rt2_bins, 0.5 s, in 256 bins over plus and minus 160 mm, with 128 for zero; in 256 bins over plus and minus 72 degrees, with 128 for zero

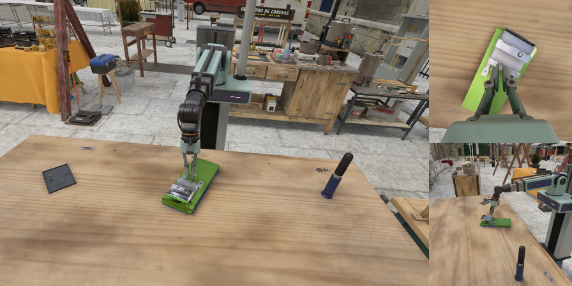R 651 -60 111, 33 4 -94, 14 -99 1, 6. Base. Camera 1270 -1 686, -82 3 -57, -1 100 8

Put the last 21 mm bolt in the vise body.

0 128 128 123 128 128 128 254 128 128 128
